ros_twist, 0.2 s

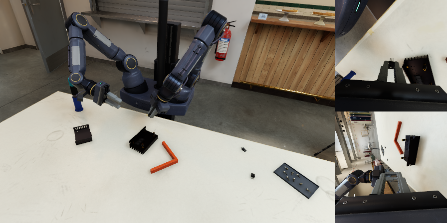R 430 -45 932, 1 94 -34, 0 -34 -94, 28. L 351 96 858, 0 -45 -89, 65 68 -34, 13. Base. Camera 1065 396 1420, -78 -23 -57, -33 94 6

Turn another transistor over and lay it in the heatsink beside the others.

right_twist: {linear: {x: 0.000, y: 0.000, z: 0.000}, angular: {x: 0.00, y: 0.00, z: 0.00}}
right_gripper: {position: 0.028}
left_twist: {linear: {x: 0.040, y: -0.043, z: 0.019}, angular: {x: -0.52, y: 0.52, z: 0.88}}
left_gripper: {position: 0.009}
cmd_vel: {linear: {x: 0.000, y: 0.000}, angular: {z: 0.00}}
